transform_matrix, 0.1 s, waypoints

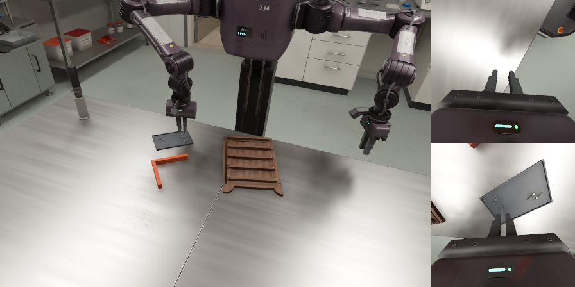R 405 -182 805, -11 -4 -99, 25 -97 1, 10. L 327 492 849, 1 0 -100, -95 -31 -1, 24. Base. Camera 1314 248 1490, -76 -24 -60, -33 94 4
right matrix: 0.963 0.248 -0.105 0.405 0.246 -0.969 -0.035 -0.182 -0.111 0.008 -0.994 0.805; gripper: 0.010
left matrix: 0.306 -0.952 0.008 0.327 -0.952 -0.306 0.001 0.492 0.001 -0.008 -1.000 0.849; gripper: 0.024
base: 0.000 0.000 0.000

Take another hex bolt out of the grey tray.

right matrix: 0.964 0.249 -0.092 0.405 0.246 -0.969 -0.033 -0.183 -0.097 0.010 -0.995 0.805
left matrix: 0.304 -0.953 0.005 0.327 -0.953 -0.304 0.004 0.492 -0.003 -0.006 -1.000 0.849
base: 0.000 0.001 0.000
